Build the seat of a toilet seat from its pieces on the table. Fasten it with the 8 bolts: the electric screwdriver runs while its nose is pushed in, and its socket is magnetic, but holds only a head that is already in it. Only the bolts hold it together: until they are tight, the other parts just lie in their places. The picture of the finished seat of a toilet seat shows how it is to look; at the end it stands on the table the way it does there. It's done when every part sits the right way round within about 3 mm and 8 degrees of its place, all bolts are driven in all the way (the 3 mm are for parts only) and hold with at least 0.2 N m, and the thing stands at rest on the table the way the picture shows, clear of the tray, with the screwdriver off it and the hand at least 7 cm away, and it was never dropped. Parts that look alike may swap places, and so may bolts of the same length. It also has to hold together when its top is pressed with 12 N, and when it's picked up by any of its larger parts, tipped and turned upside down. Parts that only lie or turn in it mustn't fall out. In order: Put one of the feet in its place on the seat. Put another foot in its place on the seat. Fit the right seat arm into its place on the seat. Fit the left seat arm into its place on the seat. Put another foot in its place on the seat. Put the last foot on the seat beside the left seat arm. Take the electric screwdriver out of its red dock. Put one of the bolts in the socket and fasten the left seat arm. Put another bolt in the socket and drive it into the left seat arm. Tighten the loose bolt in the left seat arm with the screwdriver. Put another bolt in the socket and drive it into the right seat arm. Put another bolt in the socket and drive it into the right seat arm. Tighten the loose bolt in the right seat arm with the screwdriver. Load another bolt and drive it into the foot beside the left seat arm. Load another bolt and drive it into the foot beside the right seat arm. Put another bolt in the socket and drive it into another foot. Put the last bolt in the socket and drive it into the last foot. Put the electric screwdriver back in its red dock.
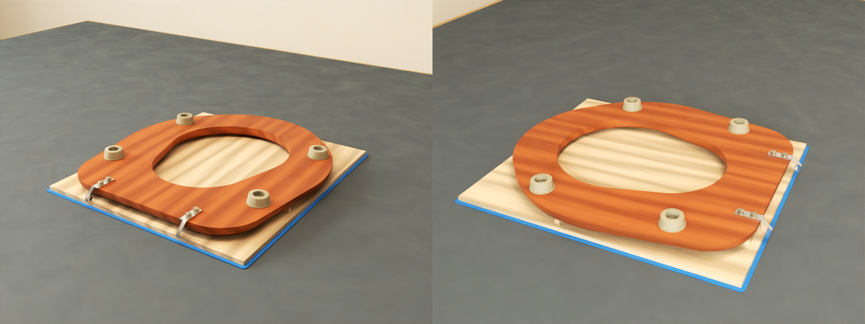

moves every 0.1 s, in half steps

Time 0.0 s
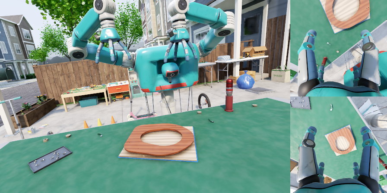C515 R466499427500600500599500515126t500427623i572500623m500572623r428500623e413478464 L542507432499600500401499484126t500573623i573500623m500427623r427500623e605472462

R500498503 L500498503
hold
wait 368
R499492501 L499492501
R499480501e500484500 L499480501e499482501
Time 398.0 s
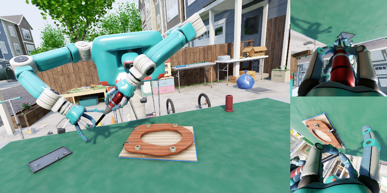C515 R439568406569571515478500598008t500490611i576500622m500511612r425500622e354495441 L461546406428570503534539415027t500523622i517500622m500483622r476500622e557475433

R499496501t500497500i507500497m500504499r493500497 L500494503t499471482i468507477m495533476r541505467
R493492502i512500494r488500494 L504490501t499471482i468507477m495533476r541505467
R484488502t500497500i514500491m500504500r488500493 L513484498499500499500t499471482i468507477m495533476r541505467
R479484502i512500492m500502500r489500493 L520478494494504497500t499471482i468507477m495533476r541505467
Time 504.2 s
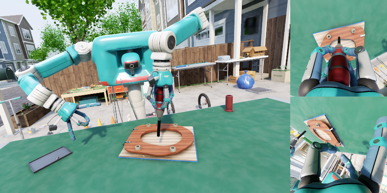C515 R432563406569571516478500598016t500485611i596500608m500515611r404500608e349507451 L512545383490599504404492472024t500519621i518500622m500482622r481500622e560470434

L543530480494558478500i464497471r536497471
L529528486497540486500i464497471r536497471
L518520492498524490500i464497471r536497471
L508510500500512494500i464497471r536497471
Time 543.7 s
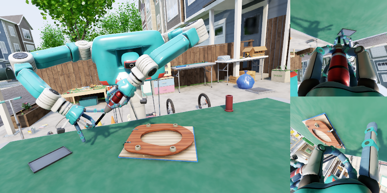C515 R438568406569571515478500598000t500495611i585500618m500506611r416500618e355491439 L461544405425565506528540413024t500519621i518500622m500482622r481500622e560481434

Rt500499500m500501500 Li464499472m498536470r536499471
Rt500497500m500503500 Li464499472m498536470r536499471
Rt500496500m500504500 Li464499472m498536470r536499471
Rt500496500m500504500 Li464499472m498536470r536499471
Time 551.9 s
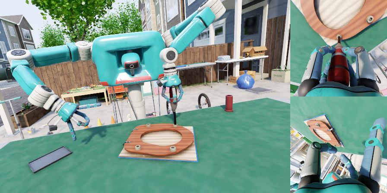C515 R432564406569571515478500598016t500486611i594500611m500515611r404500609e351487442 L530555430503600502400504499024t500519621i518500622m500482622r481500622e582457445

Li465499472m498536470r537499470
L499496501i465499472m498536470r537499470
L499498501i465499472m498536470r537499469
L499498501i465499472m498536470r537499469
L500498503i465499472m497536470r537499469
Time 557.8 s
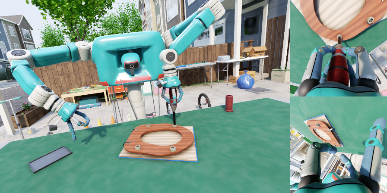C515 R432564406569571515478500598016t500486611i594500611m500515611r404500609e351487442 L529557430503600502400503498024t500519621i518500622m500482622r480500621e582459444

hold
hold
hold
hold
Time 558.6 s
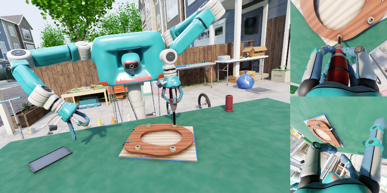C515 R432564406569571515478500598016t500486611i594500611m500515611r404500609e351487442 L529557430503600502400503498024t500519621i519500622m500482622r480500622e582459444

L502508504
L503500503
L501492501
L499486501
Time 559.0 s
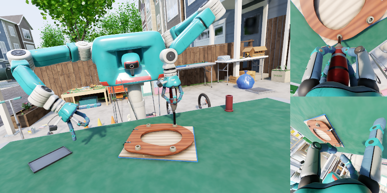C515 R432564406569571515478500598016t500486611i594500611m500515611r404500609e351487442 L530556430503600502400503498024t500519621i518500622m500482622r480500622e582458444

L499484501
L499484501r536500471
hold
hold
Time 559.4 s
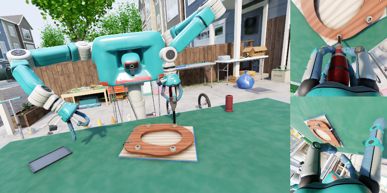C515 R432564406569571515478500598016t500486611i594500611m500515611r404500609e351487442 L529555430503600502400503499024t500519621i518500622m500482622r480500622e582457445

hold
hold
hold
hold
hold
hold
hold
hold
hold
hold
hold
hold
hold
hold
hold
hold
hold
hold
hold
hold
hold
hold
hold
hold
hold
hold
hold
hold
hold
hold
hold
hold
hold
hold
Lm500536471
hold
hold
hold
hold
hold
hold
hold
hold
hold
hold
hold
hold
hold
hold
hold
hold
hold
hold
hold
hold
hold
hold
hold
hold
hold
hold
hold
hold
Li464500470
hold
hold
hold
hold
hold
hold
hold
hold
hold
Lr537500470
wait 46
L499494501
hold
L497492503
L496490502501500499500
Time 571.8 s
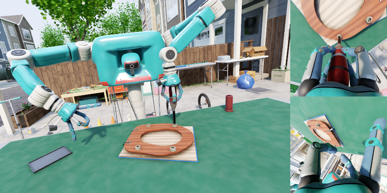C515 R432564406569571515478500598016t500486611i594500611m500515611r404500609e351487442 L529554430503600502400503499024t500519621i518500622m500482622r480500622e582457445

L496490502
L499492501500500497500
L499492501
hold
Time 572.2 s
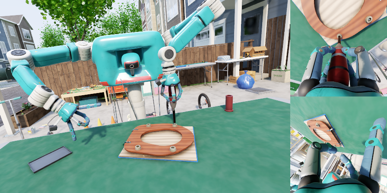C515 R432564406569571515478500598016t500486611i594500611m500515611r404500609e351487442 L529554430505600503400505499024t500519621i518500622m500482622r480500622e581457444

hold
hold
hold
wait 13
L500496503
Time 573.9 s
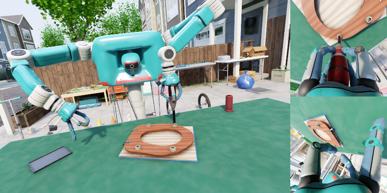C515 R432564406569571515478500598016t500486611i594500611m500515611r404500609e351487442 L529554430505600503400505499024t500519621i518500622m500482622r480500622e581457444

hold
L500496503
hold
L500498500
hold
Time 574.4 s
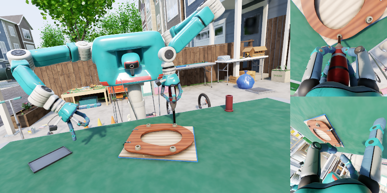C515 R432564406569571515478500598016t500486611i594500611m500515611r404500609e351487442 L529554430505600503400505499024t500519621i518500622m500482622r480500622e581457444

L500498503
L500500503
hold
L501498501
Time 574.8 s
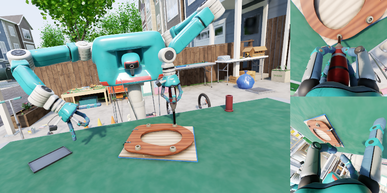C515 R432564406569571515478500598016t500486611i594500611m500515611r404500609e351487442 L529555430505600503400505499024t500519621i518500622m500482622r480500622e581458444

hold
L501496501
L501496501
L501496501
L501498501
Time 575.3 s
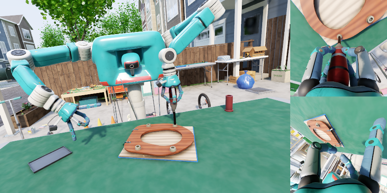C515 R432564406569571515478500598016t500486611i594500611m500515611r404500609e351487442 L529556430505600503400505499024t500519621i518500622m500482622r480500622e581458444

L501500501
L501500501
hold
L500496503
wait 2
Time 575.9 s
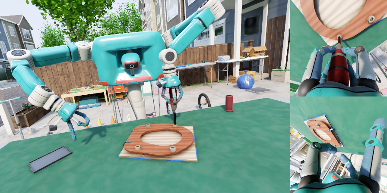C515 R432564406569571515478500598016t500486611i594500611m500515611r404500609e351487442 L530556430505600503400505499024t500519621i518500622m500482622r480500622e581458444

hold
L499494501
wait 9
Li464501470
Li464501470
L500498500i464501470
L500500500i464501470
L500504503i464501470r537501470
L501508501i464501470
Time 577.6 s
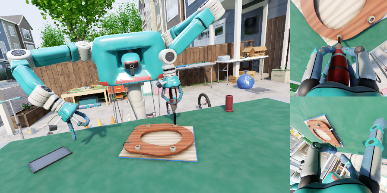C515 R432564406569571515478500598016t500486611i594500611m500515611r404500609e351487442 L530557429505600503400505499024t500519621i518500622m500482622r480500622e581459444

L501510501i464501470
L503510503r537501470
L503510503r537501470
Lr537501470
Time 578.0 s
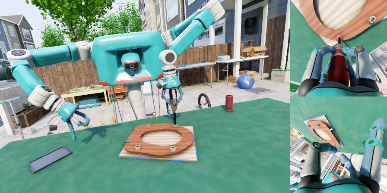C515 R432564406569571515478500598016t500486611i594500611m500515611r404500609e351487442 L530557429505600503400505499024t500519621i518500622m500482622r480500622e581459443

L501512501r537501470
Lr537501470
Lr536500471
L503512503
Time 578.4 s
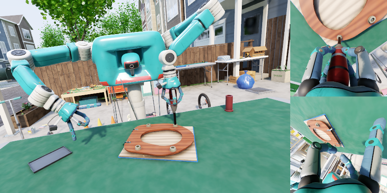C515 R432564406569571515478500598016t500486611i594500611m500515611r404500609e351487442 L529558429505600503400505499024t500519621i518500622m500482622r480500622e581460443

hold
hold
hold
hold
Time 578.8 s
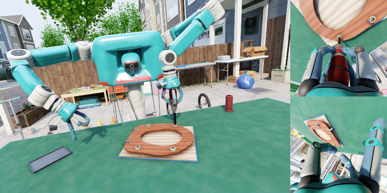C515 R432564406569571515478500598016t500486611i594500611m500515611r404500609e351487442 L530558429505600503400505499024t500519621i518500622m500482622r480500622e581460443

hold
hold
R500498500
hold
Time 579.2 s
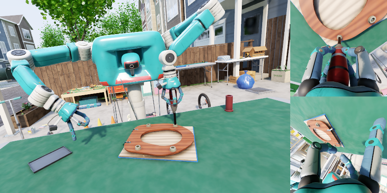C515 R432564406569571515478500598016t500486611i594500611m500515611r404500609e351487442 L530558429505600503400505499024t500519621i518500622m500482622r480500622e581460443

hold
hold
hold
hold
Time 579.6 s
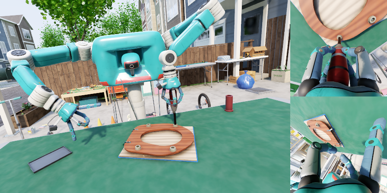C515 R432564406569571515478500598016t500486611i594500611m500515611r404500609e351487442 L530558429505600503400505499024t500519621i518500622m500482622r480500622e581460443

L502508504m500536470
hold
hold
hold
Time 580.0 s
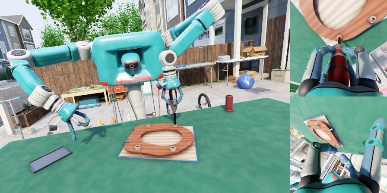C515 R432564406569571515478500598016t500486611i594500611m500515611r404500609e351488442 L530558429505600502400505499024t500519621i518500622m500482622r480500622e581460443

hold
hold
L501508501
hold
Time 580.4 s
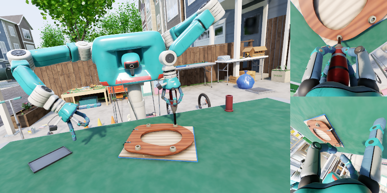C515 R432564406569571515478500598016t500486611i594500611m500515611r404500609e351487442 L530558429505600502400505499024t500519621i518500622m500482622r480500622e581460443

L500508503
hold
hold
L501508501
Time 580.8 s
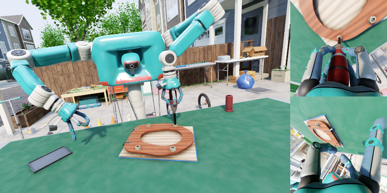C515 R432564406569571515478500598016t500486611i594500611m500515611r404500609e351487442 L529558429505600502400505499024t500519621i518500622m500482622r480500622e581460443

L501510501
hold
R506498503501502501500
R514500505506504503500
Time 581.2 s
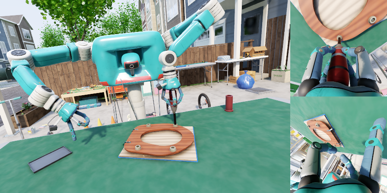C515 R432564406569571515479500598016t500486611i594500611m500515611r404500609e351487441 L529559429505600503400505499024t500519621i518500622m500482622r480500622e581460443

R541502514516508504500
R570506525526516508500i503500498m500499499 L503510503
R589508531530520512500i502500498m500499500
R597510534533522512500i503500497 L503512503
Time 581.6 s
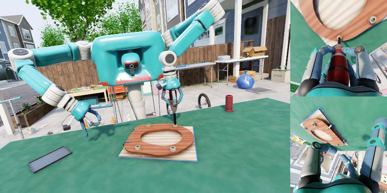C515 R446566411567572520490482598015t500486611i595500610m500514611r404500609e359487434 L529559429505600502400505498024t500519621i518500622m500481622r480500622e581460443

R600510534534522513500i501500499
R599508529533522515500i501500499
R597506528532522516500t500501500
R599508529532522516500
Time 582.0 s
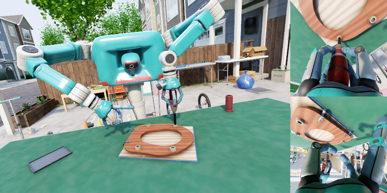C515 R468568418563572528509458590015t500486611i596500608m500514611r404500609e378487423 L530559429505600502400505498024t500519621i518500622m500481622r480500622e581460443

R599512529532522516500
R597516531532522516500t500499500 L502514504
R596518532530522517500t500502499i499500501m500496498r501500501
R597520531530524517500t500504498i495500504m500493496r503500503
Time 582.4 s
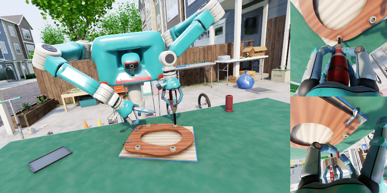C515 R489572425559572535529440575014t500486611i596500608m500513611r404500609e401489418 L529559429505600502400505498024t500519621i518500622m500481622r480500622e581460443

R597524531529524519500t500505497m500492495r506500505
R593524530529522519500t500499501i501500499m500502501r499500499
R583522526526520516500
R571524523522516515500
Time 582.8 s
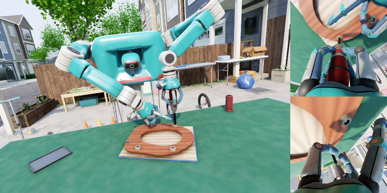C515 R509578431556572542549431554009t500488610i594500610m500510609r406500610e423495420 L529559429505600502400505498024t500519621i518500622m500481622r480500622e581460443

R559524517514512511500
R544522511507506507500m500501501
R526514505503502503500
R511506502
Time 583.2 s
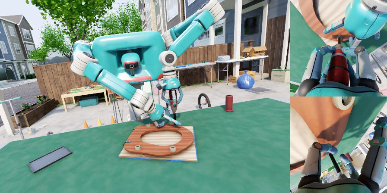C515 R519583434554572544556430545013t500487611i596500609m500513611r404500609e434501424 L529559429505600502400505498024t500519621i518500622m500481622r480500622e581460443

hold
hold
R500498500
hold
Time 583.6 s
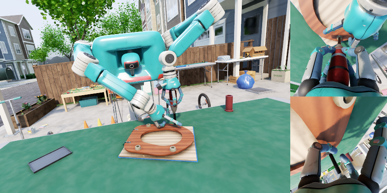C515 R520583434554572544556430545013t500487611i596500609m500513611r404500609e434501424 L529559429505600502400505498024t500519621i518500622m500481622r480500622e581460443

hold
L503512503
L503510503
L503506503
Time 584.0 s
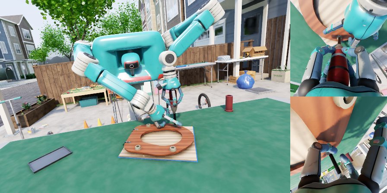C515 R520584434554572544556430545013t500487611i596500609m500513611r404500609e434501424 L529559429505600502400505499024t500519621i518500622m500481622r480500622e581460443

L502500504
L500496503
L503494503
L503492503
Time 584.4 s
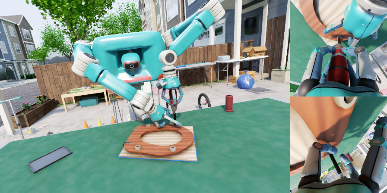C515 R520584434554572544556430545013t500487611i596500609m500513611r404500609e434501424 L530558429505600502400505499024t500519621i518500622m500481622r480500622e581460444

L502490504
L500490503
hold
hold
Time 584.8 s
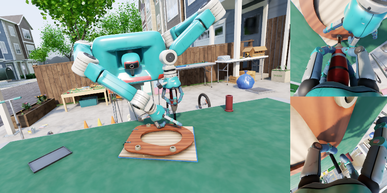C515 R520583434554572544556430545013t500487611i596500609m500513611r404500609e434501424 L530557429505600503400505499024t500519621i518500622m500481622r480500622e581459444

L499492501
L499494501
L500498503
L500500503
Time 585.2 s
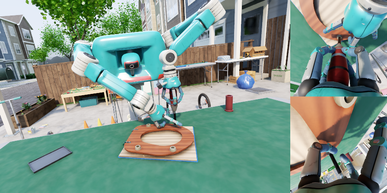C515 R520583434554572544556430545013t500487611i596500609m500513611r404500609e434501424 L530557429505600502400505499024t500519621i518500622m500481622r480500622e581460444

L500502503
L500504503
L500506503
L500508503
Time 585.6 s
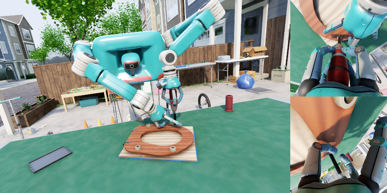C515 R520584434554572544556430545013t500487611i596500609m500513611r404500609e434501424 L530558429505600502400505499024t500519621i518500622m500481622r480500622e581460443

L499508501
L500508500
L501508501r537500471
hold
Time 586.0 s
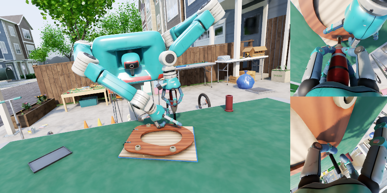C515 R520584434554572544556430545013t500487611i596500609m500513611r404500609e434501424 L530559429505600503400505498024t500519621i518500622m500481622r480500622e581460443

hold
hold
hold
hold
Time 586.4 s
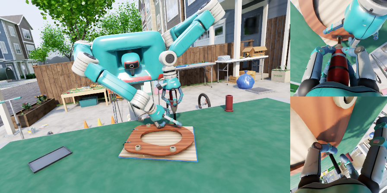C515 R520584434554572544556430545013t500487611i596500609m500513611r404500609e434501424 L530559429505600503400505498024t500519621i518500622m500481622r480500622e581460443

hold
hold
hold
hold
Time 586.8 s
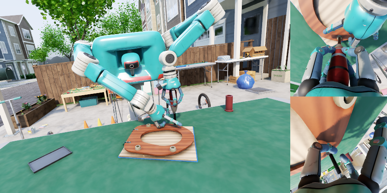C515 R520584434554572544556430545013t500487611i596500609m500513611r404500609e434501424 L530559429505600503400505499024t500519621i518500622m500481622r480500622e581460443

hold
hold
hold
hold
L500506503i464500471
